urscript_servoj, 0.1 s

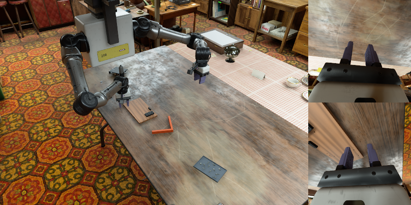R joints 63 14 -118 129 48 -83 -36, 201 -23 83, 1 0 -100, -33 -95 0, 40. L joints 51 60 -46 109 75 -104 130, 480 366 283, 0 0 -100, -100 -1 0, 35. Torso joints 718. Base. Camera 1391 -513 1083, -67 41 -62, 54 84 -2
servoj([1.1013, 0.2492, -2.0572, 2.2589, 0.8332, -1.4535, -0.6339]) # right
rq_move(147) # right
servoj([0.8936, 1.0424, -0.7985, 1.8946, 1.3128, -1.8164, 2.2770]) # left
rq_move(161) # left
set_torso([0.718])
set_base([0.000, 0.000, 0.0000])

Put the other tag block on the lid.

servoj([1.1142, 0.2489, -2.0920, 2.2850, 0.8168, -1.4439, -0.6934]) # right
